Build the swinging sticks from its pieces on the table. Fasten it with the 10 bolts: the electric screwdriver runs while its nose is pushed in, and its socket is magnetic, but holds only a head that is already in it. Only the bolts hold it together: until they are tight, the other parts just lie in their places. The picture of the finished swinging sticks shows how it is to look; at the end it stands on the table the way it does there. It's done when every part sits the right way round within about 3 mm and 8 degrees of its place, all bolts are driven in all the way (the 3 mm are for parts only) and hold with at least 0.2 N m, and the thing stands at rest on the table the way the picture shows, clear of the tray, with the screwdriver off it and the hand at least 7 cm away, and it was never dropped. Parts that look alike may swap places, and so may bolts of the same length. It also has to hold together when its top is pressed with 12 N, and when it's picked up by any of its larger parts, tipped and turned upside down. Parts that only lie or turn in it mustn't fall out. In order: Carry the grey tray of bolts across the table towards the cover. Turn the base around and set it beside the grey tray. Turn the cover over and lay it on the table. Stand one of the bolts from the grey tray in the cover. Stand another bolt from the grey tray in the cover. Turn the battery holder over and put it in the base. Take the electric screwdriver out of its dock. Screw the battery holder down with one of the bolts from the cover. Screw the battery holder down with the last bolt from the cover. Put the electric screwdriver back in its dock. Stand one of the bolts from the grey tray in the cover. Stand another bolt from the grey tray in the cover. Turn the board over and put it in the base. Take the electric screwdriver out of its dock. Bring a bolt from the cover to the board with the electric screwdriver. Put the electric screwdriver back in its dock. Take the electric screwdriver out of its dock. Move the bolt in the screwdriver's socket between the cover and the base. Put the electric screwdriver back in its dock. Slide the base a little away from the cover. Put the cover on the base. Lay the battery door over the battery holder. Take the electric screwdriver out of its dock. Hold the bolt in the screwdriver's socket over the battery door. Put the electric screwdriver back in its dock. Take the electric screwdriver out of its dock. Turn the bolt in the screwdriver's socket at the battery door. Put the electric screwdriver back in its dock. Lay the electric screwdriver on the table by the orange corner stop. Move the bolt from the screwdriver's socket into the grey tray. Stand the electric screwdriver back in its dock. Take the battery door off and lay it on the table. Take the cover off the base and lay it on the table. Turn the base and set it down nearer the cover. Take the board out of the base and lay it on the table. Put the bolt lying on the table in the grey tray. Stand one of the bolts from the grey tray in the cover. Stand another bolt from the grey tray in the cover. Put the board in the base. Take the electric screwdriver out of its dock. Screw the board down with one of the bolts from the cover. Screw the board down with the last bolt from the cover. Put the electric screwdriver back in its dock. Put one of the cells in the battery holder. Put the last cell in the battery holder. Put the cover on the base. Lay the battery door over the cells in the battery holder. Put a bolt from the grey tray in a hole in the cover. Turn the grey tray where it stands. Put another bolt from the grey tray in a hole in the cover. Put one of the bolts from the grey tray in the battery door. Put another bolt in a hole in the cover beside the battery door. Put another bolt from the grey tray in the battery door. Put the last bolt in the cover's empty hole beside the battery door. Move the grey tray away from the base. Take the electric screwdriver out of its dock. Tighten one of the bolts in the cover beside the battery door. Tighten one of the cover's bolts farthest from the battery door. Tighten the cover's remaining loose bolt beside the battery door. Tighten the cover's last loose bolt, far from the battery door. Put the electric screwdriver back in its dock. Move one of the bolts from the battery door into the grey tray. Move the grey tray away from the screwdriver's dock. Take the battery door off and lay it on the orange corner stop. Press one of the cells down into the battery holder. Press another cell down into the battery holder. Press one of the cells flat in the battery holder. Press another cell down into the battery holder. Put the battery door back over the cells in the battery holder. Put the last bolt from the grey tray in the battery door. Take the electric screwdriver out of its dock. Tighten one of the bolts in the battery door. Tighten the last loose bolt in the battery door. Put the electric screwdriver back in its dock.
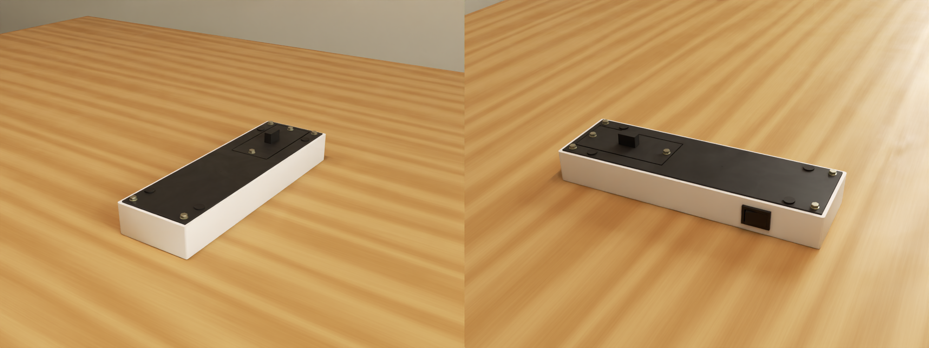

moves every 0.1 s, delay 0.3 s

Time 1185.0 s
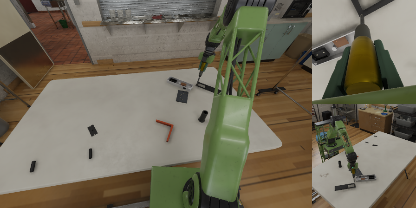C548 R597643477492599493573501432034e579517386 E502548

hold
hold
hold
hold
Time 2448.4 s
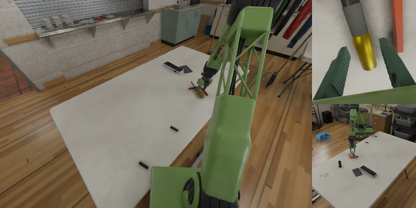C548 R598679451499600505596499529050e582518385 E502548

R500510499
R500508499
R499505500
R500503501
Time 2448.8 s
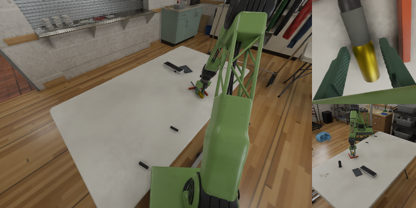C548 R597685452499600505596499529050e583522389 E502548

R500501500
hold
R500499500500500500460
R500500500500500500460
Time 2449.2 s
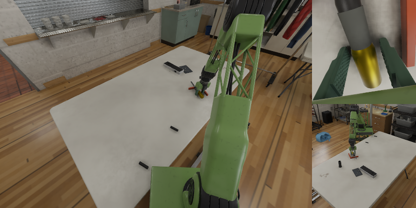C548 R597688451499600506596499529050e583524390 E502548

R500500500500500500460
R500500500500500500490
R500500500500500500490
R500500500500500500490
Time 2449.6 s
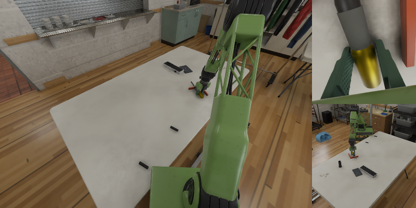C548 R597688451499600506596499529034e583524390 E502548

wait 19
R500498500
R501488501
R501476502
R502465503502498499500
R503463505503494497500
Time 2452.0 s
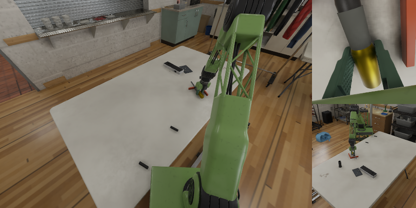C548 R597687451499600506596499529034e583524390 E502548

R507468512506489492500
R511476519508484488500
R512481520508482487500
R513482519508483487500
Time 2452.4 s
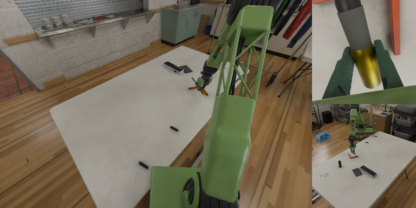C548 R598674453501600508594496533034e581516383 E502548

R512484517507485487500
R510487514505487488500
R509490513504489490500
R508490512503489490500
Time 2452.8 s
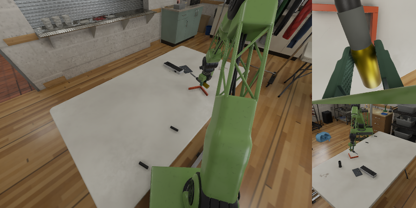C548 R603665461516596521580475554034e578511379 E502548

R507489512503489490500
R507488512503490490500
R508489512503491489500
R508488512503490489500
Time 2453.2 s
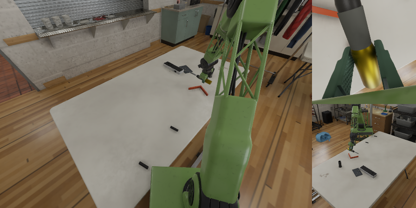C548 R608660467527591531563459566034e576509378 E502548

R508486514503489488500
R510485515502489486500
R510484517502488484500
R512481520502486481500
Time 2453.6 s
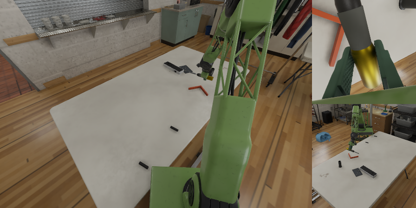C548 R611656472536585539545448573034e574509378 E502548

R513479523502485479500
R514478524501486477500
R514477523500487476500
R513476522500488476500
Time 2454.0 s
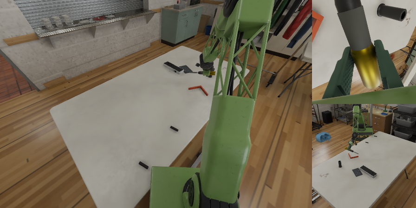C548 R616648479547573549516438577034e573509379 E502548

R513477521499489475500
R513478521499490474500
R513478521498491474500
R513478521497492474500
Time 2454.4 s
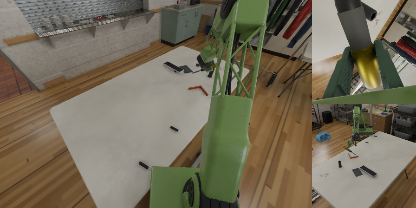C548 R623639490559555560478440577034e572512382 E502548

R513476520497493473500
R513475519498495473500
R512476518497496474500
R510479517497497476500
